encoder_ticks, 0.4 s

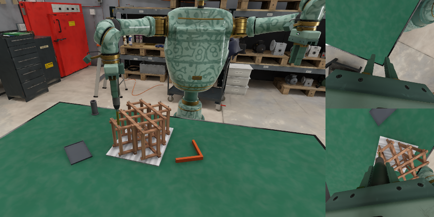R joints 96 50 -94 67 -121 108 -119, 549 -405 333, 0 2 -100, -98 -19 0, 34. L joints 110 58 -91 96 145 -127 -8, 465 335 446, 0 0 -100, -100 5 0, 26. Torso joints 418. Base. Camera 1241 -232 628, -88 2 -47, 2 100 2
3142,2622,982,2810,673,3272,696,34,3299,2704,1013,3137,3699,602,1953,26,418,0,0,2048

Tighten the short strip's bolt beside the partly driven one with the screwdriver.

3139,2621,984,2809,674,3268,698,24,3299,2705,1013,3138,3698,603,1952,26,418,0,0,2048
